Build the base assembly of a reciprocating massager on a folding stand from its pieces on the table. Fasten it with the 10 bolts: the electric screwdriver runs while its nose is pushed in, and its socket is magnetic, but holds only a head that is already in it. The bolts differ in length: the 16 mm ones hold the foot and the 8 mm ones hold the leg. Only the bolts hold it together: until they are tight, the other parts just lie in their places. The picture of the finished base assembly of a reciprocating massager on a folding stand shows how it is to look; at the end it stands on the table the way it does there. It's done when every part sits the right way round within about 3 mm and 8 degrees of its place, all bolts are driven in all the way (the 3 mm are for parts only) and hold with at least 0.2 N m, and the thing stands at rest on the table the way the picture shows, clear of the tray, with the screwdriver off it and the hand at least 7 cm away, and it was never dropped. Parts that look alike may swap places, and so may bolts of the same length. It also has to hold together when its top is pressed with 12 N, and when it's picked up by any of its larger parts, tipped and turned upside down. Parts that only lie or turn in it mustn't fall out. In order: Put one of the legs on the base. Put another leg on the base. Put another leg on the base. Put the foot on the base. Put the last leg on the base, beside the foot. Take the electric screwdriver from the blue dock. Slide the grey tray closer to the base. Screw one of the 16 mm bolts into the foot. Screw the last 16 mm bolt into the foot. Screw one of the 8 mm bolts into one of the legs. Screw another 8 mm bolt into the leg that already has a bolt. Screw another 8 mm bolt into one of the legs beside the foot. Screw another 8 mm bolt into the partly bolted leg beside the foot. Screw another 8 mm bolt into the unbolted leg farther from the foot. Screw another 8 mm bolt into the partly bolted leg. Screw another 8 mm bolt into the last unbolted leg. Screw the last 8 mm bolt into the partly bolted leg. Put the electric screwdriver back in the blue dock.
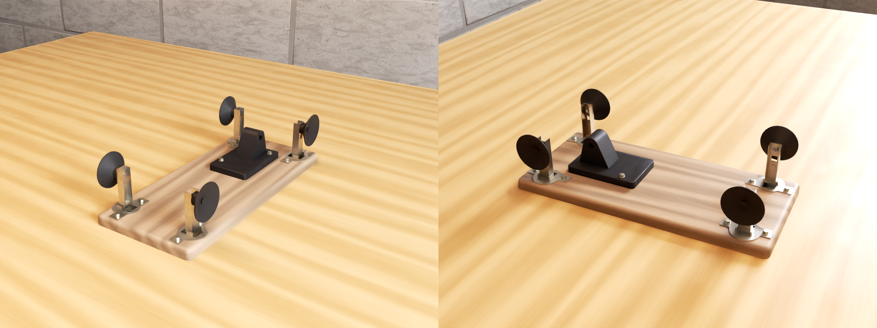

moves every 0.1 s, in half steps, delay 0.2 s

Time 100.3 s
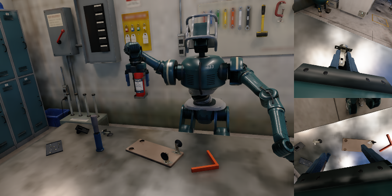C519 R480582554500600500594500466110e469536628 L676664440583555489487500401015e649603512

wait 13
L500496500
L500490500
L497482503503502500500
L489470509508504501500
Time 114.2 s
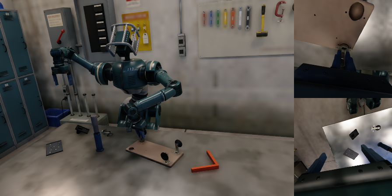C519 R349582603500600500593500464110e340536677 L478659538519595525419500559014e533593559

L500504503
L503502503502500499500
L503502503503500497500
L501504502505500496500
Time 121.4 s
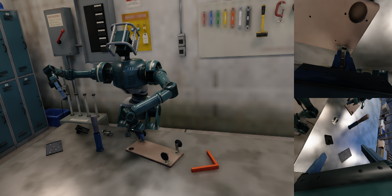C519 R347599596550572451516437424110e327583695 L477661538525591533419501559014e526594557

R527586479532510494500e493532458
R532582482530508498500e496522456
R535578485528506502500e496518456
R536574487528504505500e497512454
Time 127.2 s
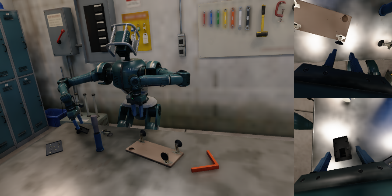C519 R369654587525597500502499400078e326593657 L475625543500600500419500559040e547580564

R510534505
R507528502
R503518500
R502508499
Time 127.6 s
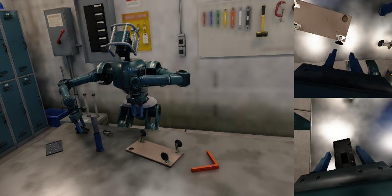C519 R372662589524597500502500400078e327596656 L475625543500600500419500559040e547580564

R502502499
hold
hold
R500500500500500500460
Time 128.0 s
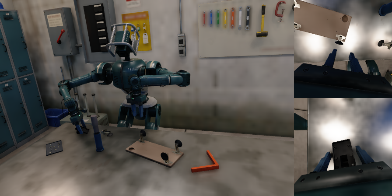C519 R372664589524597500502500400078e327597655 L475625543500600500419500559040e547580564

R500500500500500500460
R500500500500500500460
R500500500500500500460
R500500500500500500490
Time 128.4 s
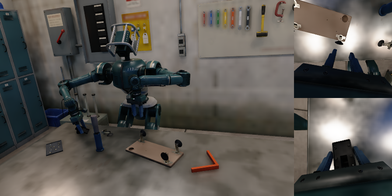C519 R372664589524597500502500400061e327597655 L475625543500600500419500559040e547580564

R500500500500500500490
R500500500500500500490
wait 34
L500500500500500500505
R500494500 L494498502503506503500
R500486497 L487496506507518508500
R505472496497496500500 L474494515512538516500
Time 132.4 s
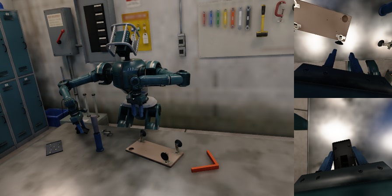C519 R372664589524597501502500400058e327597655 L475625543500600500419500559044e547580564

R514458495493488498500 L457490524517558525500
R530454492485472495500 L447486531518570535500
R546458489472450493500 L443486532516576542500e490514495
R559466485461436492500 L440484532511578549500
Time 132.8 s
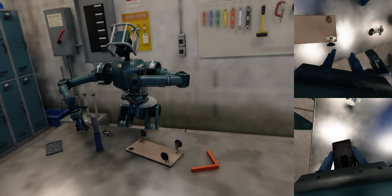C519 R374657588525597498509496401058e327595655 L468624547487598512445483582045e546582564

R565472483454428493500 L437484531507576553500
R568472480451426498500 L440484532504572555500
R571468480448428501500 L443482532500568561500
R572468482447430504500 L446484532495564563500
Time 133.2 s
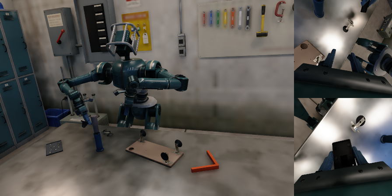C519 R387649585534592484554466423058e327595656 L454620554465587534509467594045e543586562

R571468480444430506500e504502486 L444486536490558565500
R569470479443432510500 L448492535492544555500
R571472480440434513500 L457502530495530539500
R571472480438438517500 L469510522497518524500
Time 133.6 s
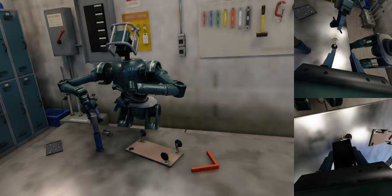C519 R403642581544584468583448480058e328596654 L441617561448568551561489578045e539596562

R571472480435440520500 L479512516
R568472480436444524500 L489510509500502503500
R565470480439450524500
R553474485449460521500
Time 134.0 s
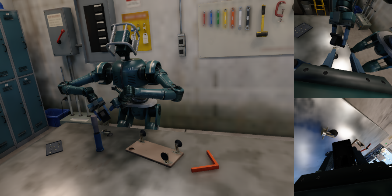C519 R418637576552571453584467543058e330598648 L435618566444561556571500571045e535602562

R536482490464474516500e508500479
R519490494480486507500
hold
hold
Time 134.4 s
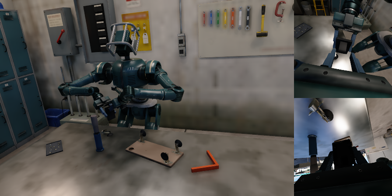C519 R429632573556561445571498570058e333600641 L435619566444561556571500571045e535602562

hold
hold
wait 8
L497502503
L494506505
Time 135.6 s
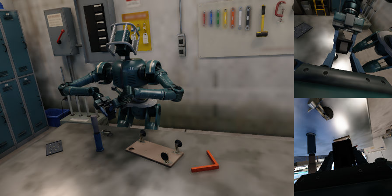C519 R429632573557561444570499571058e333600641 L435619566444561556571500571045e535602562

L489512512503498500500
L483518517
L479522518501500502500
L482520519
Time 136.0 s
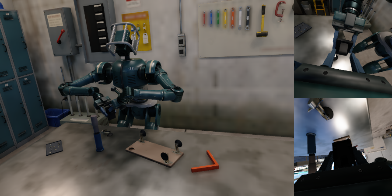C519 R429632573557561444570499571058e333600641 L433621568443561556570500571045e534603562

L486516515
L494510508
L497504503
hold
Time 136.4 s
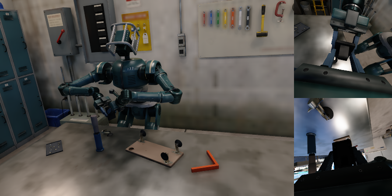C519 R429632573557561444570499571058e333600641 L430625571443560556570500571045e532605562

L500500500500500500460
L500500500500500500460
L500500500500500500461
hold
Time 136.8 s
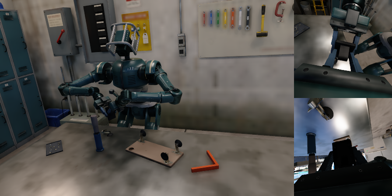C519 R429632573557561444570499571058e333600641 L430625571443560556570500571030e532606562

hold
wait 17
R500500500498500501520
hold
R500500500500500500500
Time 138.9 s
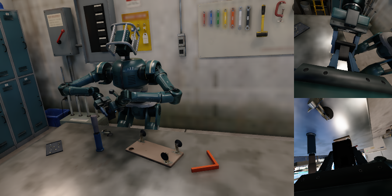C519 R429632573557561444570499571058e333600641 L430625571443560556570500571024e532606562

hold
hold
hold
hold
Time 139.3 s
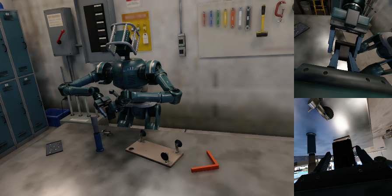C519 R429632573557561444570499571078e333600641 L430625571443560556570500571024e532606562

hold
R498498501
R495494507
R488488513
R477480520503500500500
R463476525508502503500 L502502496499500498500
R442480522518508508500 L507506483493500492500
